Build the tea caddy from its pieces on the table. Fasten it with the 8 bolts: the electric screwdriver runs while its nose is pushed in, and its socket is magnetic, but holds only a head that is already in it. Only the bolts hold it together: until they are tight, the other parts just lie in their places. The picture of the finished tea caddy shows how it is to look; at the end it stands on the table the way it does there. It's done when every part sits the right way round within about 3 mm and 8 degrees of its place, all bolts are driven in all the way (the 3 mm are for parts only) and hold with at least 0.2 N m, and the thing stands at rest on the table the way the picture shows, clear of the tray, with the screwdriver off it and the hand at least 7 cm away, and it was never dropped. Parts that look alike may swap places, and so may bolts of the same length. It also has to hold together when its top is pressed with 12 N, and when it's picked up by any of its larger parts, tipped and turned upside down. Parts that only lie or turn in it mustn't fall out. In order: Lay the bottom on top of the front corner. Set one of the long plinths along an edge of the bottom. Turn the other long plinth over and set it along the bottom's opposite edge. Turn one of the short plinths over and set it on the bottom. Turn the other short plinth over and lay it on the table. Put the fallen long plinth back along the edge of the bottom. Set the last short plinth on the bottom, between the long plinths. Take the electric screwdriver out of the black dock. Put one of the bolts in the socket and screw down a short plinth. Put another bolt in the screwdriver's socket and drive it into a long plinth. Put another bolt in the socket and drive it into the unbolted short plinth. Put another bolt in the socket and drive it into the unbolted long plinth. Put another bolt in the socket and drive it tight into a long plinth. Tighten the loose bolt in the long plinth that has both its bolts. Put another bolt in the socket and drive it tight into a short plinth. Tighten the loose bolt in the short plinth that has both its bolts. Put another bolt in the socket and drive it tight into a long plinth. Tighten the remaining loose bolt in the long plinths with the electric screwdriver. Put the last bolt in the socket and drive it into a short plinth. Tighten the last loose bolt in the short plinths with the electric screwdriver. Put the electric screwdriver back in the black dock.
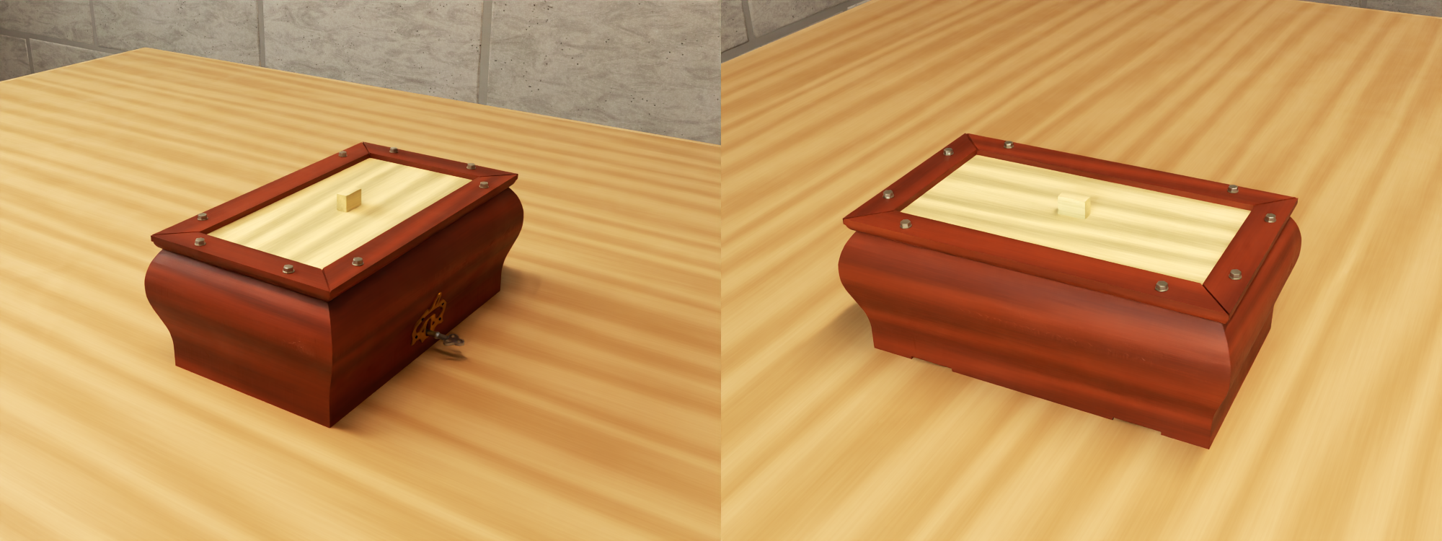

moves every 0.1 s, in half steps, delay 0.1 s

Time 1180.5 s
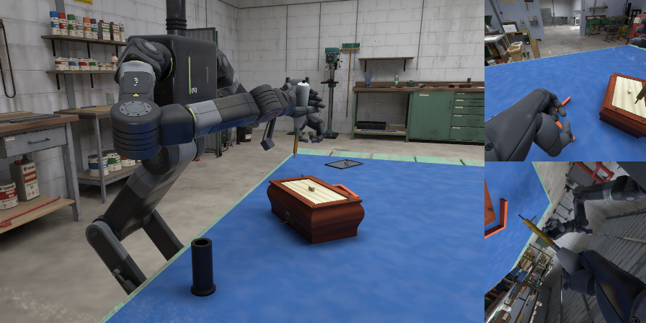C514 R549529496596507526474502597000t518566615i521578626m503544623r488559620l472565609e441527421 L553561545482586451407501536001t517465606i518441607m506457574r490460566l479461560e510553646

R434524474477502496500i500495500m502491494 L452544424504500499500
R452526482482500498500m501493496 L452542426503500497500
R472524489487500499500t501519487m501494497 L456538431
R487522494 L464530439502500499500
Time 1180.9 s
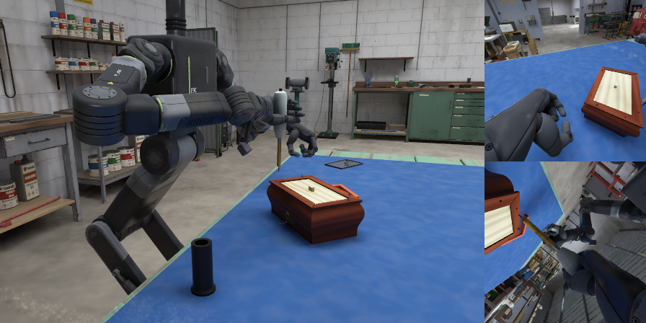C514 R537534492597507523476518595000t518566616i520578626m505542622r488559620l472565609e430522418 L543570529483587453407501536001t517465606i518441607m506457574r490460566l479461560e506564631

R497516499 L472520455
R502512499m501493496l500499500 L482512470502500499500
R503506501 L491506486
hold
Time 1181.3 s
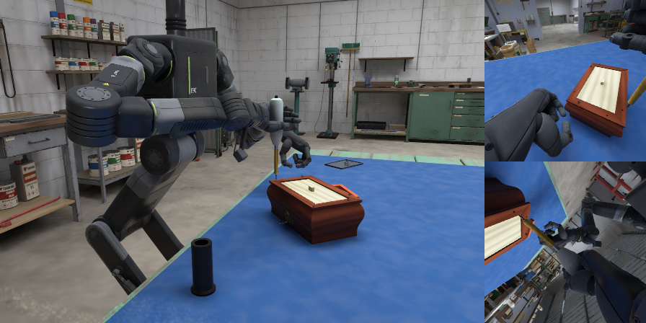C514 R536538491597507523476520595000t518567615i520578626m505542622r488559620l472565609e429523419 L538575521483588455407501536001t517465606i518441607m506457574r490460566l479461560e504568624

Rm500494497
Rm500494498
Rm500494498
hold
hold
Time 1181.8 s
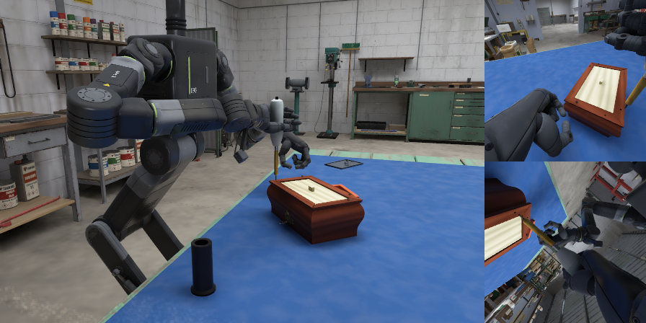C514 R537538491597507523476520595000t518567615i520578626m505544623r488559620l472565609e429523419 L538575521483588455407501536001t517465606i518441607m506457574r490460566l479461560e504568624

Rm500492496
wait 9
Rt499518488m500492495
hold
hold
